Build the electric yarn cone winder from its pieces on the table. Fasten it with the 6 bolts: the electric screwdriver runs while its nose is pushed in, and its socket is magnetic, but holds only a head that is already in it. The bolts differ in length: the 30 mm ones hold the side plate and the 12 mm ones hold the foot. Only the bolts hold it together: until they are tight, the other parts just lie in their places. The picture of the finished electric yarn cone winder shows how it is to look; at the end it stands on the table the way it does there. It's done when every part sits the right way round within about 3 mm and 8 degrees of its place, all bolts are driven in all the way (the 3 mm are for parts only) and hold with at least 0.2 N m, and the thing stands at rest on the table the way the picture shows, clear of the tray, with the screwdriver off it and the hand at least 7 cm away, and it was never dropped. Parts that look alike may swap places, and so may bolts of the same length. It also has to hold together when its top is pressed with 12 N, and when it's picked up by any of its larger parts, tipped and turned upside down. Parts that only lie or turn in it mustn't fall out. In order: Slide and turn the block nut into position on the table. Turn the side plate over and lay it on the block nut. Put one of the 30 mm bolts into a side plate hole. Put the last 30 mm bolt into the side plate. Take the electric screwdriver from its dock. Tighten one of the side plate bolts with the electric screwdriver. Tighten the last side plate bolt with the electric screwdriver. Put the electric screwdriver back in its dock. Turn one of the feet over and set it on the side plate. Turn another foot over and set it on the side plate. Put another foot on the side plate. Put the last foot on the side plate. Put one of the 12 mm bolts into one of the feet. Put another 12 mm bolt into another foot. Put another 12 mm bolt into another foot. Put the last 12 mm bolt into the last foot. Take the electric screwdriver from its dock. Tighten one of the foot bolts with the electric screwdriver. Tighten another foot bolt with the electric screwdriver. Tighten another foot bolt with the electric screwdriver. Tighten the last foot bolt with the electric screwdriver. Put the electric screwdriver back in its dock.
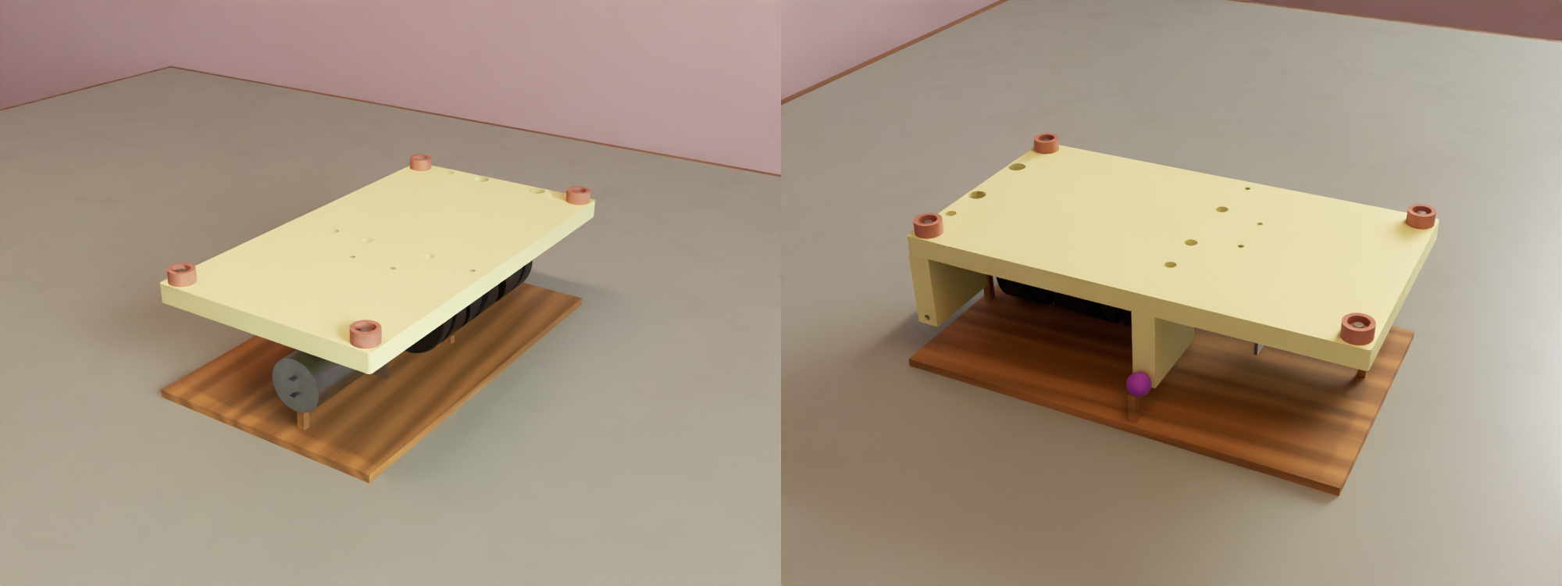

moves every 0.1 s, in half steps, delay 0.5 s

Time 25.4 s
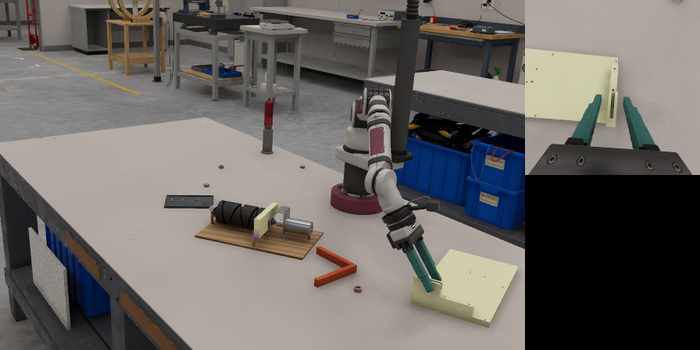C519 R601666546549582470447500415040

hold
hold
hold
R500500500500500500460
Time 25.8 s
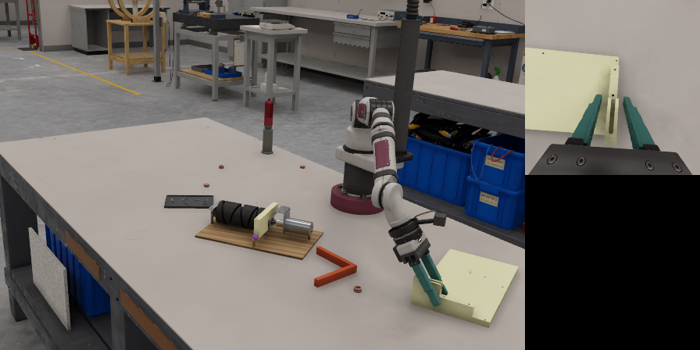C519 R604671545549582470447500415040

hold
hold
hold
hold
hold
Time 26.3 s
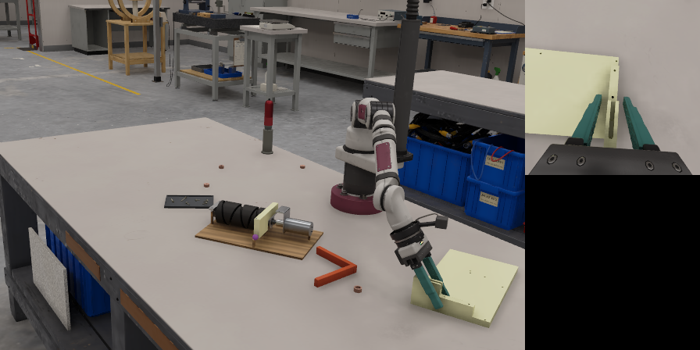C519 R604672544549582470447500415040

hold
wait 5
R500494502498500502500
R499488504495500503500
R502484511493500503500
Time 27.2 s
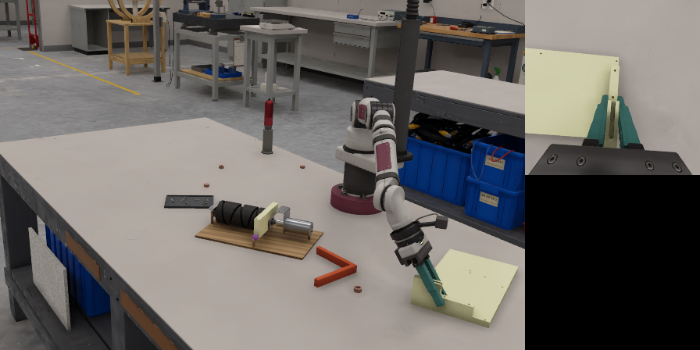C519 R604672544549582470447500415015

R505484519493500503500
R507482532495502503500
R509486542497502504500
R507494550500504502500
R506498556502504502500
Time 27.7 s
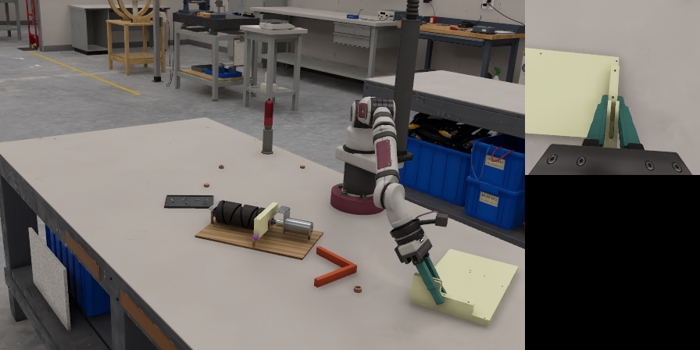C519 R604670545548582467446498416015

R501500561502506502500
R497500562502506500500
R491502561504508501500
R485500560504508501500
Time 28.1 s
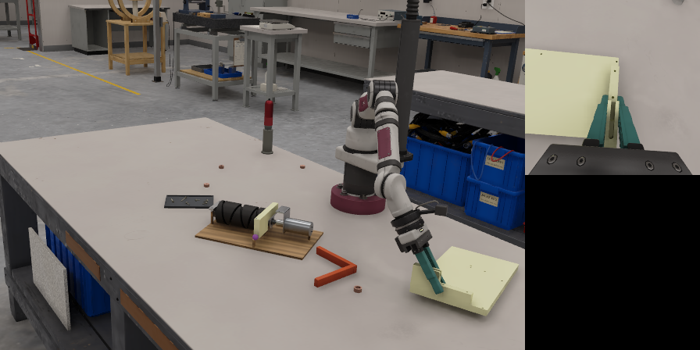C519 R604667552545581463443494418015

R481500560504508501500
R480500557502510500500
R478502557502510498500
R475502559502510498500
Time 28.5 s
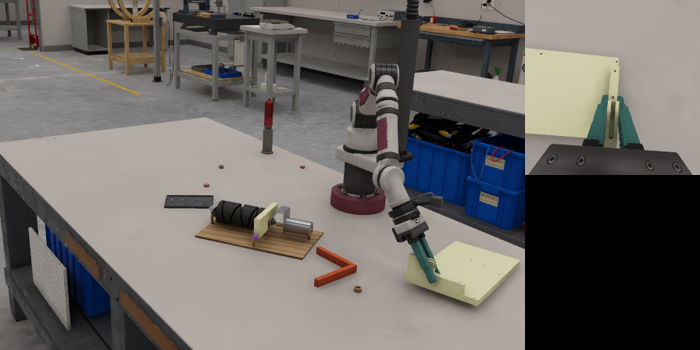C519 R603667563542581459437494423015

R476504553504510499500
R478508545504510499500
R482514533505506497500
R488516524507502497500
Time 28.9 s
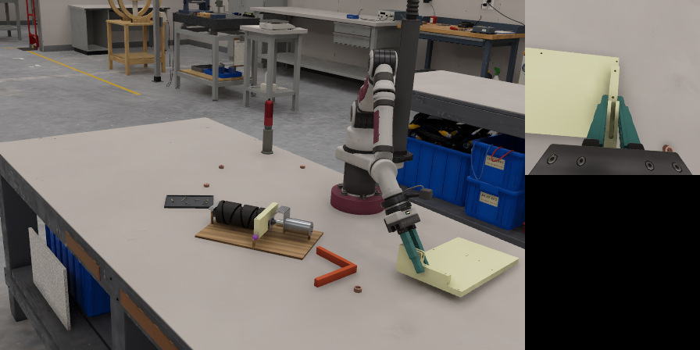C519 R598667574537581454428494431016

R493516515507500497500
R496516509505498497500
hold
R502504502502496500500
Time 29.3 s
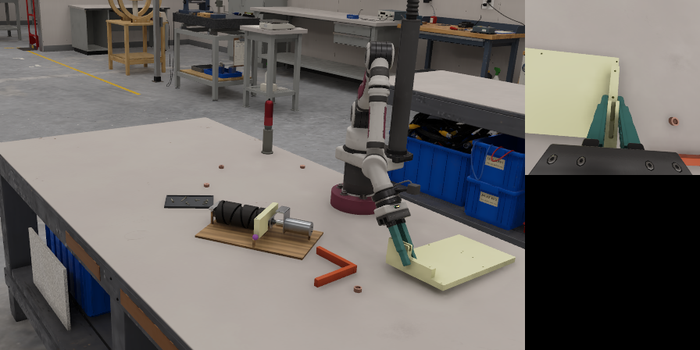C519 R594668583533581452421496439016

R502500502
hold
hold
R502504500502496500525
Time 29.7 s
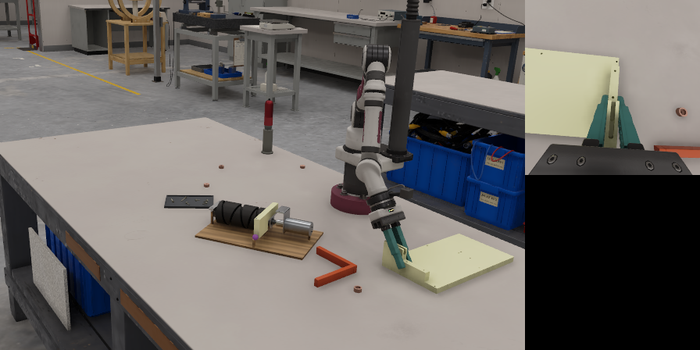C519 R592672585535581453420500440015

hold
hold
hold
hold
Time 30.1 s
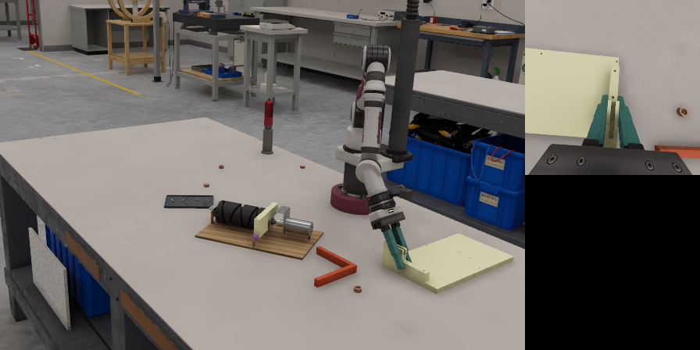C519 R593672585535581453420500440015

hold
hold
hold
hold
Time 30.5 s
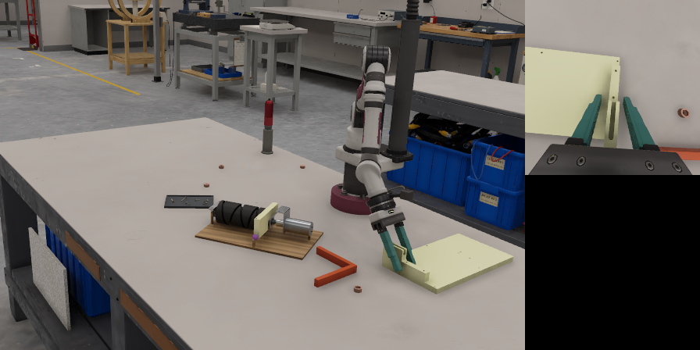C519 R593672585535582455421500439040

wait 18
R500498502
R495488507
R487472514
R484456520500500502500
R484446520504500503500
R489440514509500506500
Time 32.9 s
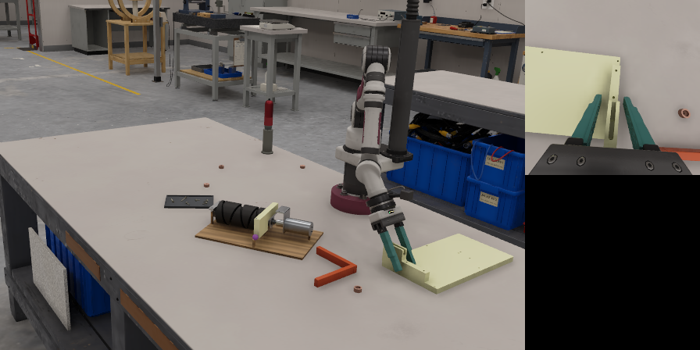C519 R593672585535582455421500439040

R497436506514500511500
R508440491520500516500
R514446480523500518496
R517456473527500521500
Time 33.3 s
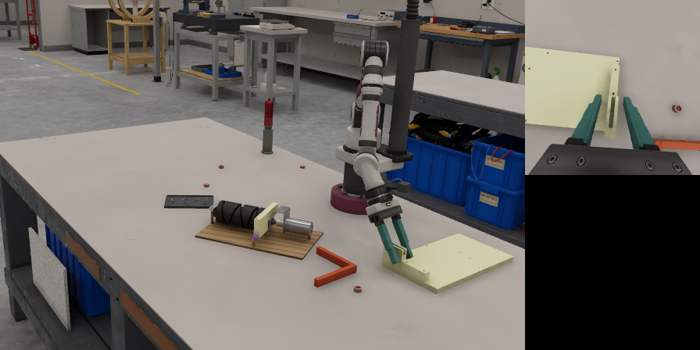C519 R590665588535582455421499439040

R519466471530500524500
R520480469532502524500
R517490471532502526500
R517504471530502526500
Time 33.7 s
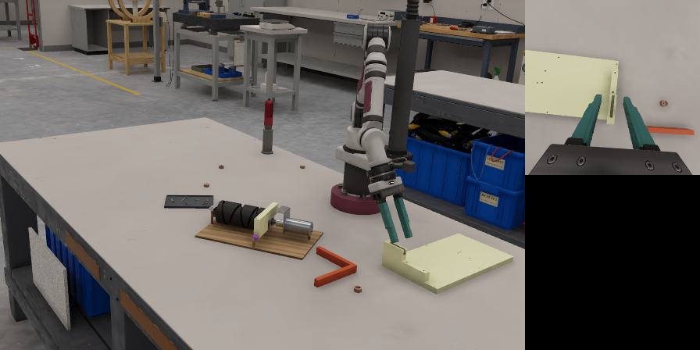C519 R591653588528589464421500439040

R519516471530502526500
R521528473530502524500
R523538476529500521500
R520544477525500519500
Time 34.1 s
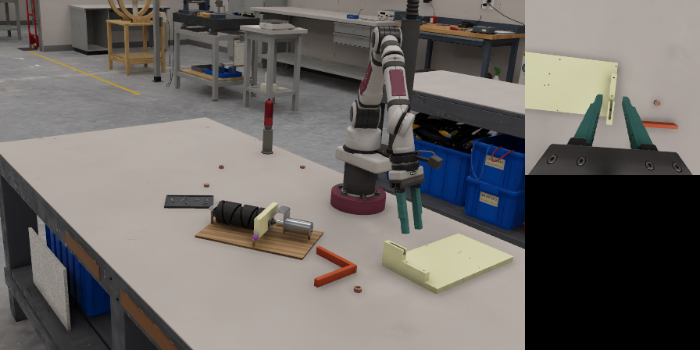C519 R594647582512598485421501439036

R516544478522500516500
R511534486514500511500
R507518495
hold
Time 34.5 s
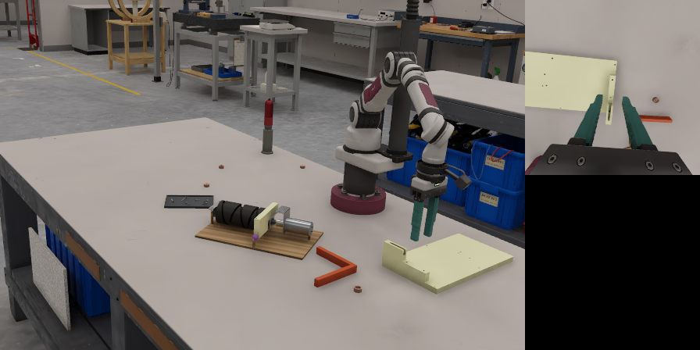C519 R598650576494600508420500440036

hold
hold
hold
hold
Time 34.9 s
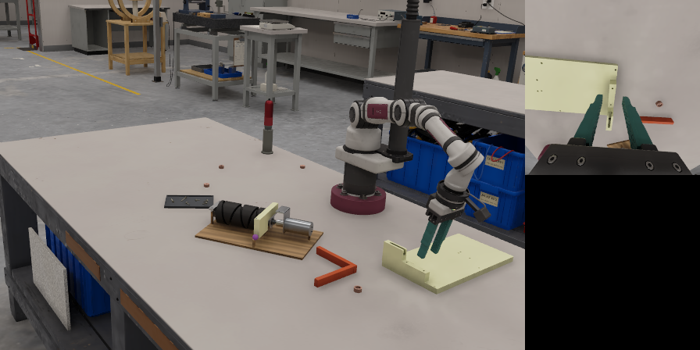C519 R601658573484597521420500441036

hold
hold
hold
hold
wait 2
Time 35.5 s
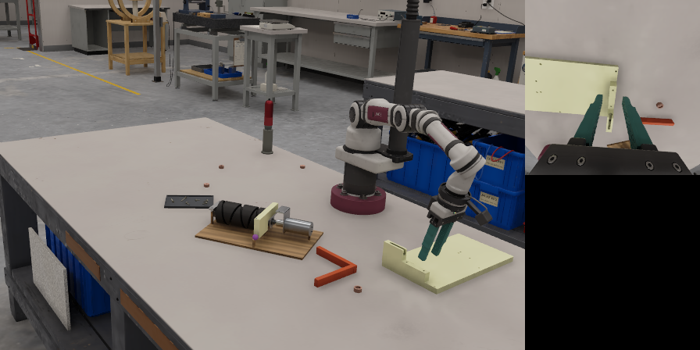C519 R601658573485597521420500440036

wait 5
R498508502
R495522503
R495532507
R495538507
R495540507
R495540505
R495536505
R495530505
R497518504
